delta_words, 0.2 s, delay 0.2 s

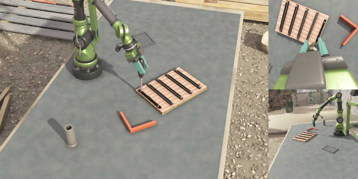R 27 1029 1320, 45 88 -16, -36 1 -93, 34. Camera 1203, -1 66 75, 100 2 0

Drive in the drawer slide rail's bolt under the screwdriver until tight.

R up 2 tipaway 0 close 34
